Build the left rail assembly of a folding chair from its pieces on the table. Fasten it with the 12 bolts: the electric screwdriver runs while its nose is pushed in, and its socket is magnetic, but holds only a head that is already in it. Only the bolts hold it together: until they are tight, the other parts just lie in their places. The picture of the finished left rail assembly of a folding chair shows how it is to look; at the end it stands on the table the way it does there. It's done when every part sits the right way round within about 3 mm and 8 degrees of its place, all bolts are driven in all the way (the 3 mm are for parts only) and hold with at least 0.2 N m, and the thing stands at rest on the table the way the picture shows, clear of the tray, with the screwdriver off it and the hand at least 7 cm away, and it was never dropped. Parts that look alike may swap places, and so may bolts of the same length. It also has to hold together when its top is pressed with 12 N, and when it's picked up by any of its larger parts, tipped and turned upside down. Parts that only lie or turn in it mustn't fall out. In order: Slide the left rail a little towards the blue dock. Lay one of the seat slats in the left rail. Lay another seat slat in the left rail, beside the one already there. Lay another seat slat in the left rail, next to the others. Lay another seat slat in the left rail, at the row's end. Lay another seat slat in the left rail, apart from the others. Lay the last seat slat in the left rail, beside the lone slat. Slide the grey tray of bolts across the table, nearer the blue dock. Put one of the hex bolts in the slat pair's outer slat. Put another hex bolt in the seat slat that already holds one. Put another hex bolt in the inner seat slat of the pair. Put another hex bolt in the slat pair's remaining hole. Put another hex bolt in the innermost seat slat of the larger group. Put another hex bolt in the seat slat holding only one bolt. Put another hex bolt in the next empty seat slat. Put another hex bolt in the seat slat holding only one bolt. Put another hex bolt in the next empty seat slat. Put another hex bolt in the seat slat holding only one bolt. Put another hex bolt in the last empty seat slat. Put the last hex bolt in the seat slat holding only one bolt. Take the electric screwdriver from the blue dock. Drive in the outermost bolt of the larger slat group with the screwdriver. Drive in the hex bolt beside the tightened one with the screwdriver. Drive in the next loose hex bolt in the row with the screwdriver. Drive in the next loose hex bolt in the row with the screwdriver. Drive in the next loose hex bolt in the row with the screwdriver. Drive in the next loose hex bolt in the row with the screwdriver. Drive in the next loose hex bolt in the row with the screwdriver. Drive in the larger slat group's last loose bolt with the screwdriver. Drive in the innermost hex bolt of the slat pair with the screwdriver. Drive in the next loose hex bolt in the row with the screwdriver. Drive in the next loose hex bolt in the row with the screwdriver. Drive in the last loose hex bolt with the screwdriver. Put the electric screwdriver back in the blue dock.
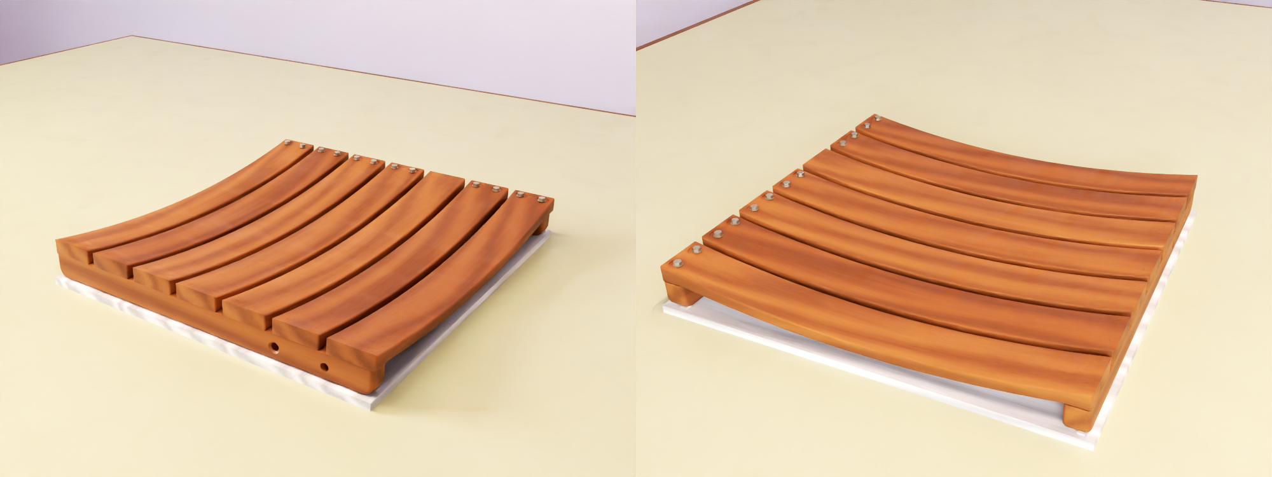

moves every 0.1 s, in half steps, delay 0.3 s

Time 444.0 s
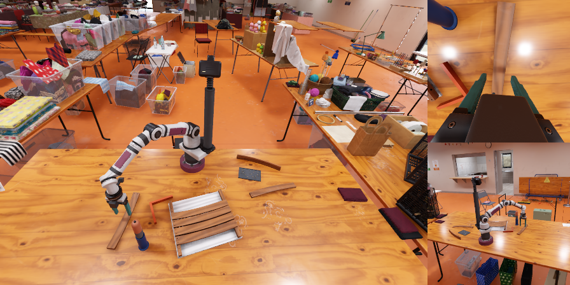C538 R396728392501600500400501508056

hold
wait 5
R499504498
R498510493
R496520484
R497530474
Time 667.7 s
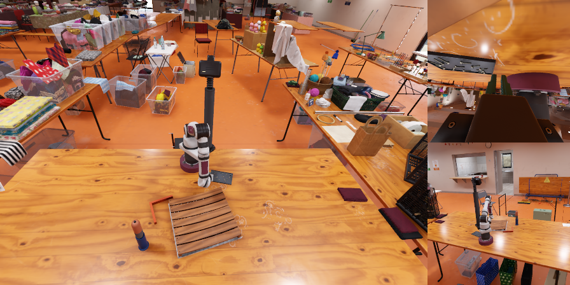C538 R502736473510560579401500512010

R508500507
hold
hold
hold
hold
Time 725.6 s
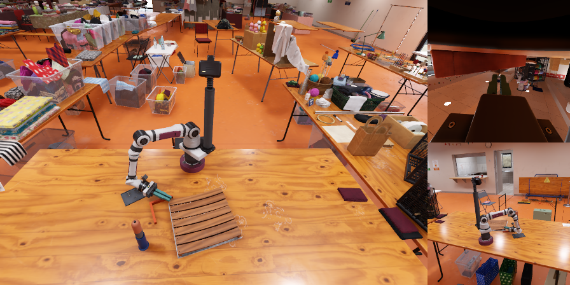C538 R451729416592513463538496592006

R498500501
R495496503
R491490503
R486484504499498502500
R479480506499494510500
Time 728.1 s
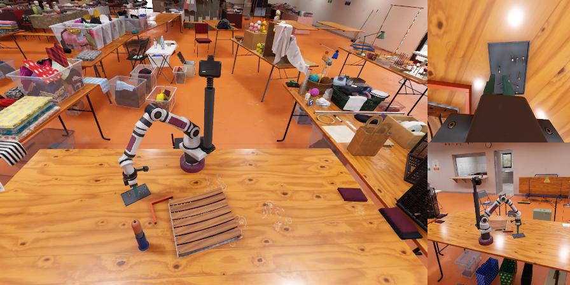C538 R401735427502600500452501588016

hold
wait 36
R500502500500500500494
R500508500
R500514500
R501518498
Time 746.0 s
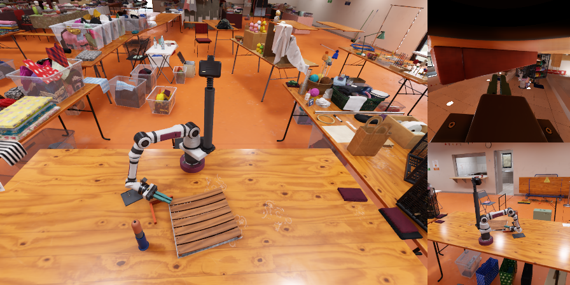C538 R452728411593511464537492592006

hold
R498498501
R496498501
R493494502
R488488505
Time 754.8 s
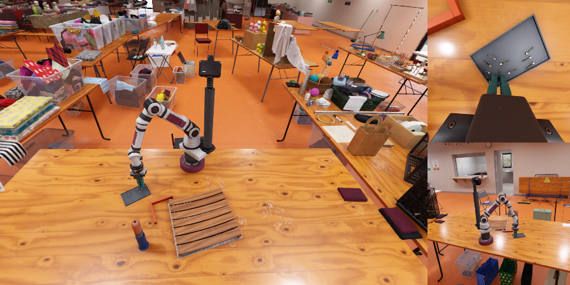C538 R402741444500600493400500500006

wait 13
R501498498
R501494498
R503484497501502498500
R507474496500506494500
R517468491501516490500
R528468483501526482500
R541474475504538474500
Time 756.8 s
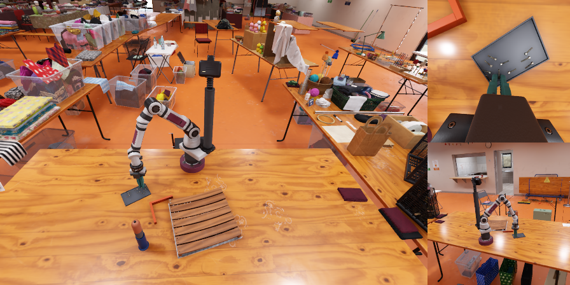C538 R403739443501600493400501501006

R552482466504548466500
R558490461506554460500
R558492459508554459500
R558490459511554457500
R558490461512554455500
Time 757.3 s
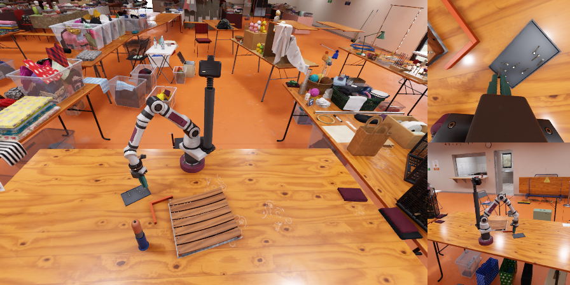C538 R412732437520598493408521533006

R556490461514552454500
R556490461517550453500
R553488462519548451500
R553488464520546450500
R553486462522544448500
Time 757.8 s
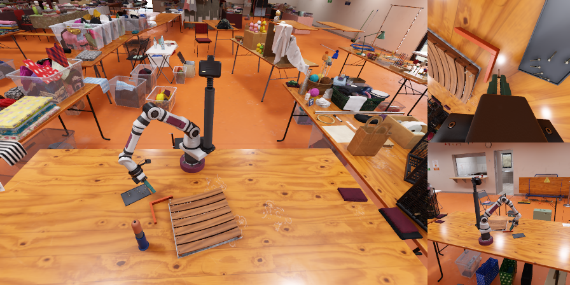C538 R429729426554583487452543576006

R552484461524542449500
R549484463527540447500
R547486464527536446500
R547486464530534444500
R546486466532530445500
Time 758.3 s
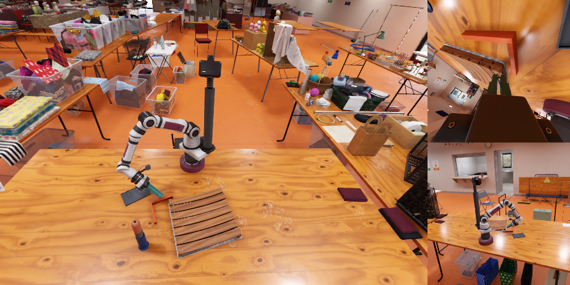C538 R441726417577560478498536593006

R541492469528526450500
R533502475524520457500
R523510480518516468500
R516516488512510481500
R508514494507506490500
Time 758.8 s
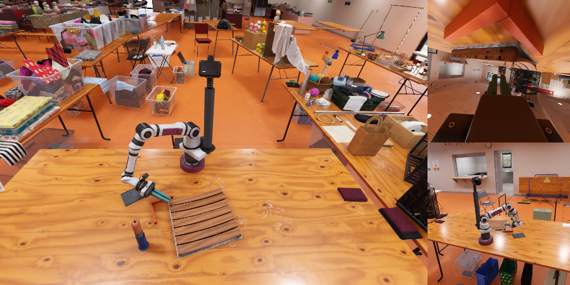C538 R453723408591525467534500594006

R503512497
R501508498
hold
hold
hold
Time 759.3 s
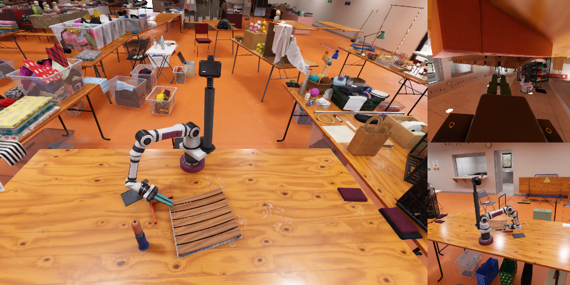C538 R455726406592518464538490592006

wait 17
R500500500498500499500
R499500498
hold
R498498499
R498498499
R496502499
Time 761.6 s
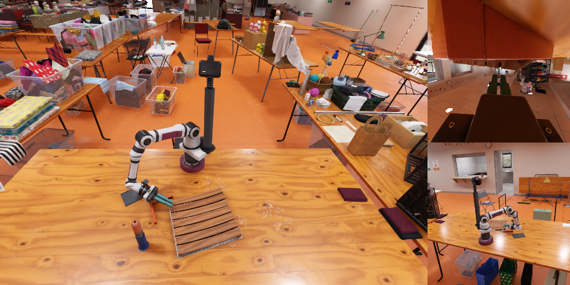C538 R455726405592518464538491592006

R498506499
R500508500
R501508498
R501506498
R500504500
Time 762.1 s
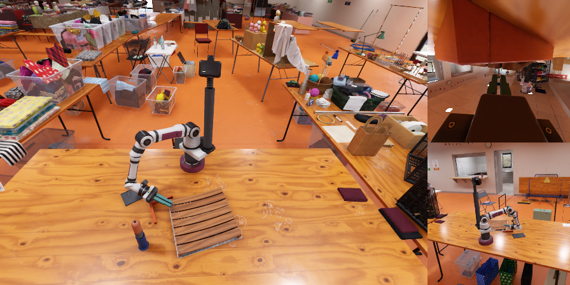C538 R454727405592518464538491592006

R500504500
hold
hold
hold
hold
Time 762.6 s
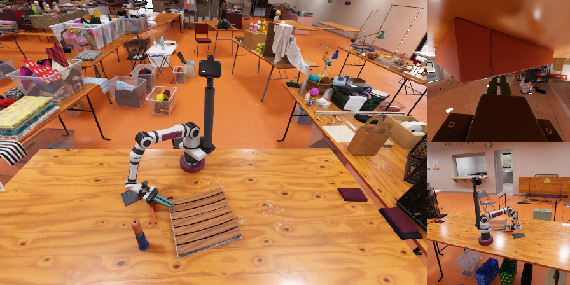C538 R454728405592518464538491592006

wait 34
R498502499499500498500
R498504499497500497500
hold
R500502500500500500515
R500502500500500500510
hold
R500500500
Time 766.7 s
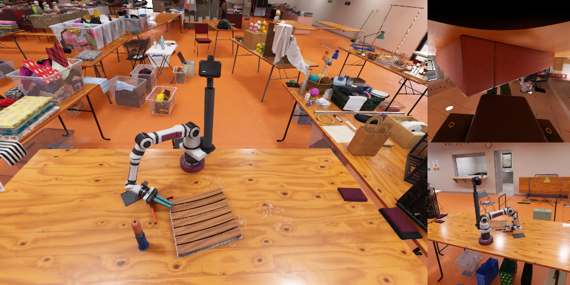C538 R454729405592516464538492592006

hold
R498498501
R493496502
R491488503
R486482506499498502500
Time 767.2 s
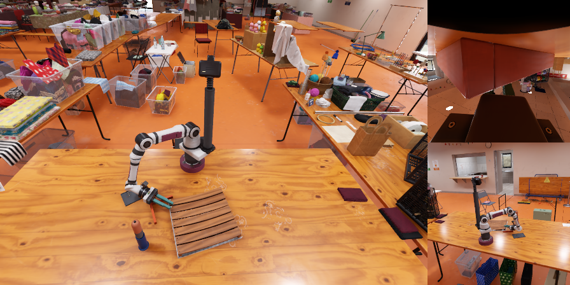C538 R454729405592516464538492592016

R478480512499494510500
R469482518500490521500
R463492526500484534500
R455502532501476546500
R447508536500470554500
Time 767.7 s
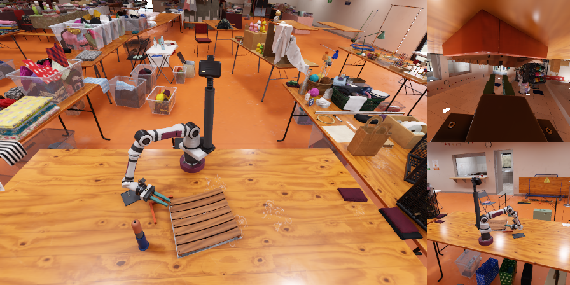C538 R450725407592521466536494593016

R440512538501468559500
R435516541502466561500
R433518542503464564500
R430518543503464564500
R425514546503462564500
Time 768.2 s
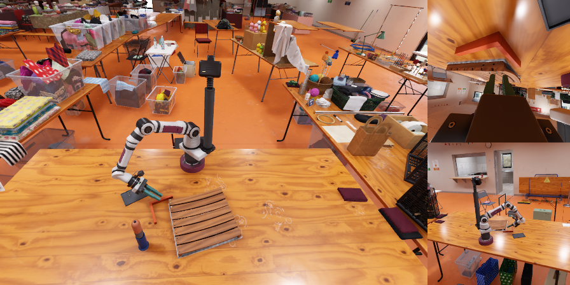C538 R436726416579560486514505599016

R420512551506460562500
R415510553505460560500
R413512553503460557500
R413514551503462553500
R428516545502468542500
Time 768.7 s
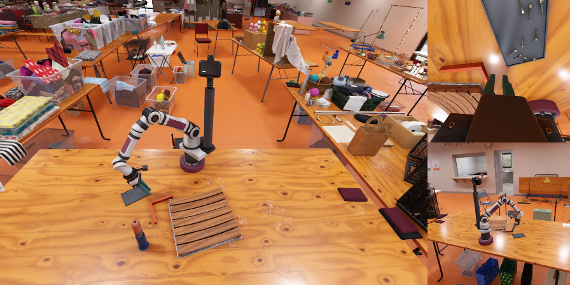C538 R415731430531595509475499597016

R446516534501476532500
R469516520500484519500
R484514510501492511500
hold
hold
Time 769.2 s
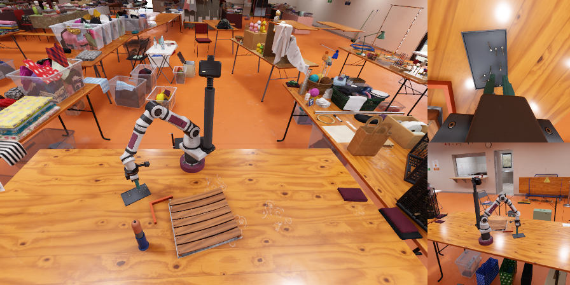C538 R399734440497599512455488588016

hold
hold
hold
hold
hold
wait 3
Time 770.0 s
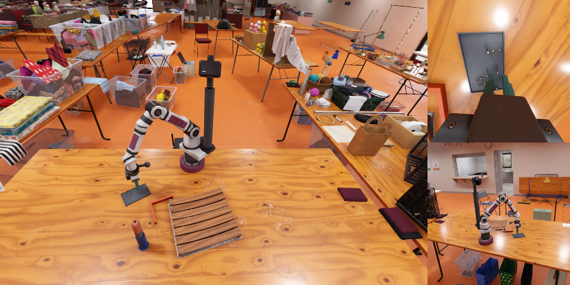C538 R398736441494599512453486587016

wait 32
R500502500500500500494
R500508500
R501514498
R502520499
R502522501
R500518500
R500512500
hold
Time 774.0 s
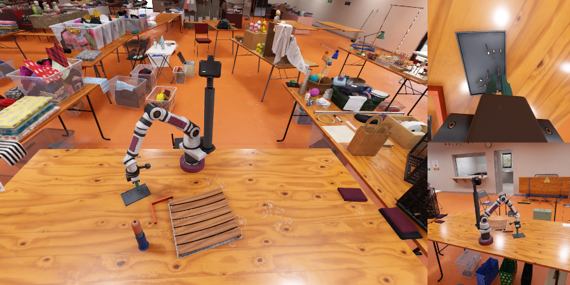C538 R398739440494599512453486587010

hold
R500502500500500500490
hold
hold
hold
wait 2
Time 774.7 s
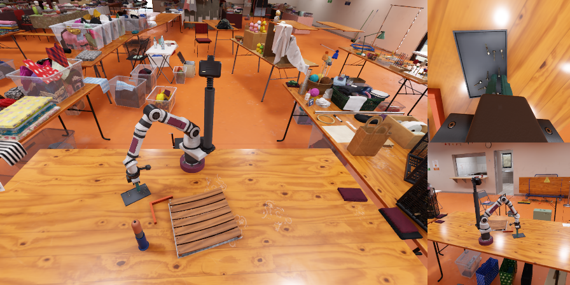C538 R398741440494599512453486587007

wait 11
R502500501
R502496501
R502488499
R508476494501504496500
R521468487501508490500
R539464474500516479500
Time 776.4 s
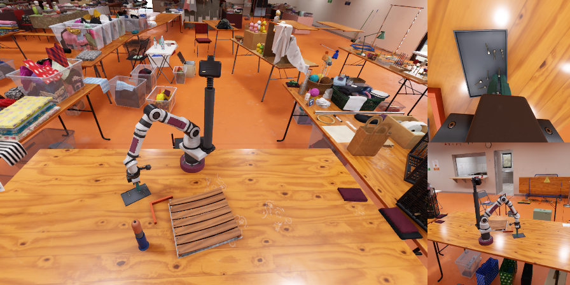C538 R398740440494599512453486587006

R560466462500522466500
R578476449499530454500
R592484438498536445500
R595486437495538440500
R594484439493538435500
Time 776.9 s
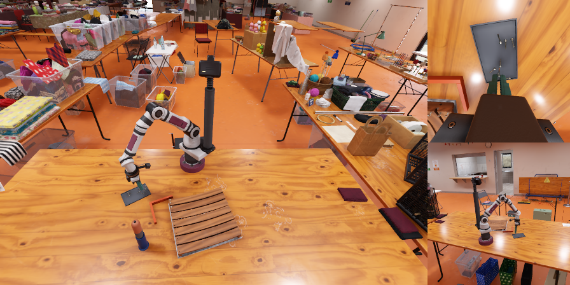C538 R410732433517598512466494594006

R589482441491536433500
R585482442493536435500
R580482445493536433500
R573482447493534433500
R568480450495532434500
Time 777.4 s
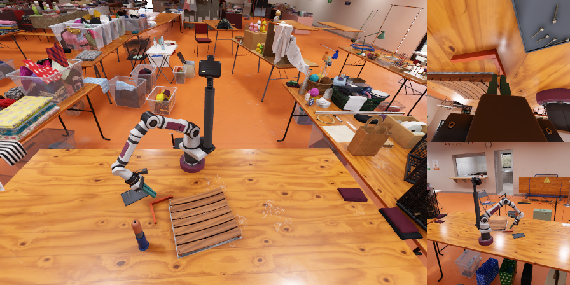C538 R432728418564577498495507600006

R565480451497532434500
R557488457499528441500
R542498465500524452500
R528508477499516468500
R517514486500510481500
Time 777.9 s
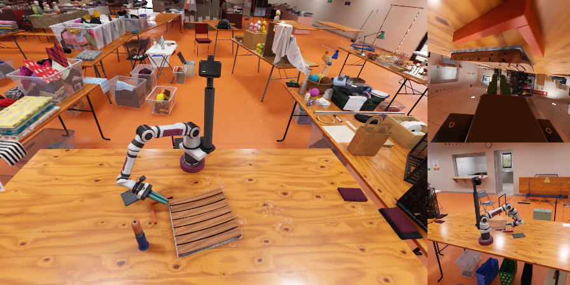C538 R450723405591530473527502596006

R508514494
R502510499501502496500
R500506500
hold
hold
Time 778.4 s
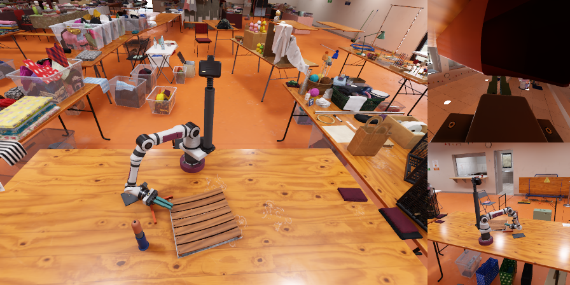C538 R455725401593511464537496593006

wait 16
R501500498
R501500496498500499500
hold
hold
R500504500
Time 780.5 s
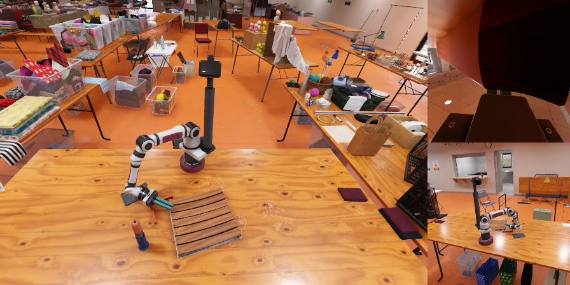C538 R456725400593510464537495593006

R500506500
R499506502
R499504502
R499504502
R498504499
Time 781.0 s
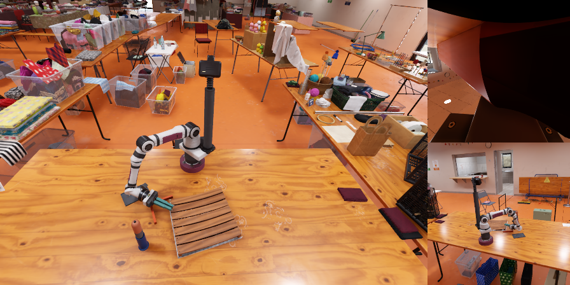C538 R456726400593510464537496593006

R498504499
hold
R500500500
hold
hold
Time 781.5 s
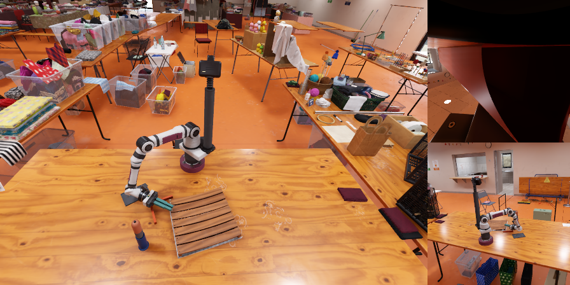C538 R455727400593510464537496593006

hold
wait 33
R500504500
R500506500500500500514
R500504500500500500510
hold
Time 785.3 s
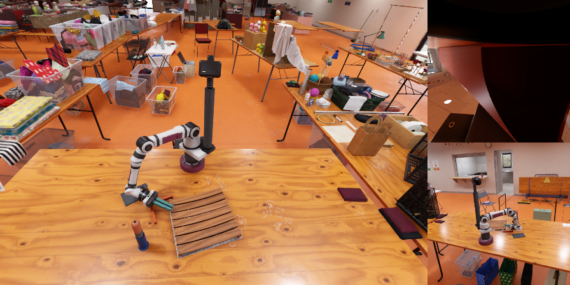C538 R455727400593510464537496593006

hold
hold
R498498501
R495496503
R491490503
R486484504499498502484
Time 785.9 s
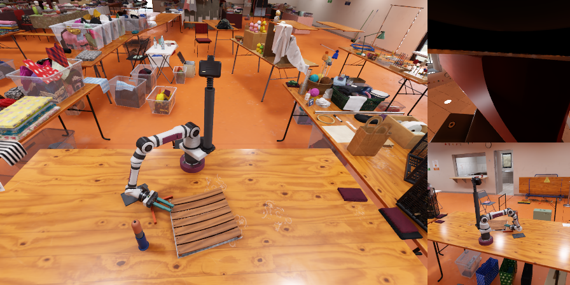C538 R455728400593510464537496593016

R480480511497496510500
R474482517496492520500
R466490523494486534500
R459498525492480546500
R453506530490476553500
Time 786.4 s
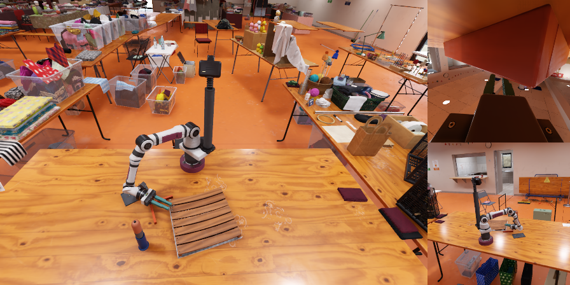C538 R452725402593512465536498593013

R450514533490472560500
R446520534491470562500
R441520534493468563500
R437520535494466561500
R434520536496464561500
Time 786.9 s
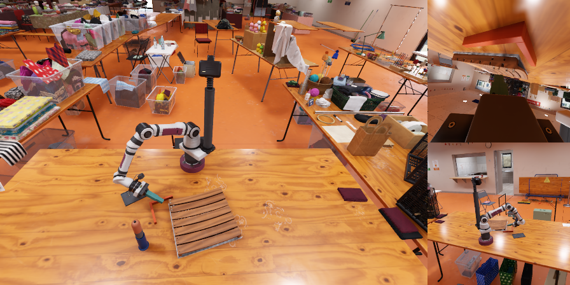C538 R441725409585548478516516597000

R432520538496462561500
R428518538495462559500
R423516539495460559500
R421512541495458557500
R428510537497462549500
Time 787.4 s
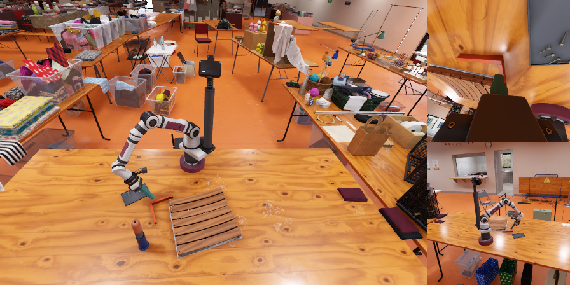C538 R425730419552586495476520595000

R440510532498468541500
R455508524499476531500
R470506516499484518500
R485504508499492510500
R495502503501498504500
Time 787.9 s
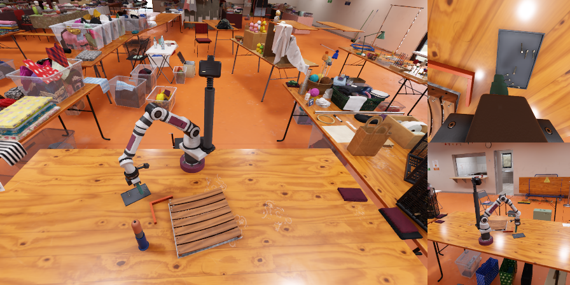C538 R407734428509600500440505580000

R500500500
hold
hold
hold
hold
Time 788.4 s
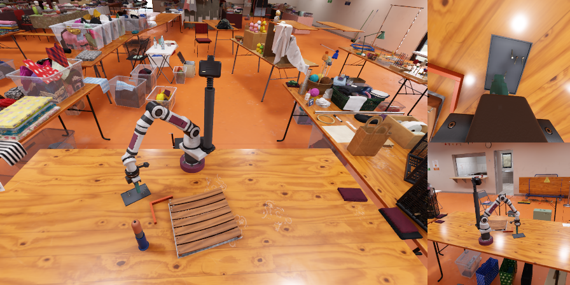C538 R403735431500600500434500575000

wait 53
R500510500
R500520500
R500526500
R500526500
R500518500
R502510501500502500500
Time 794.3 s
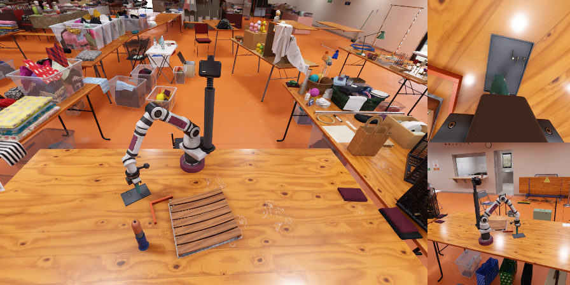C538 R403738431500600500434500575000

R505506504
R508502507
R510500509
R510500509
R506500506
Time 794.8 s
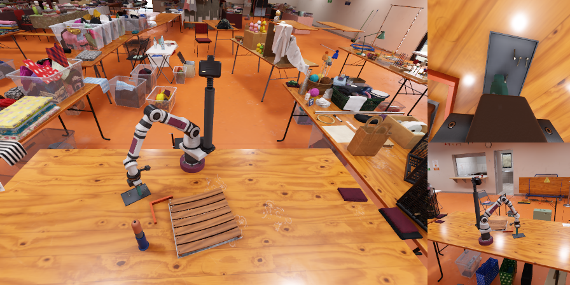C538 R403741431500600500435500576000

R505500506
R503502503
hold
R500500500
hold
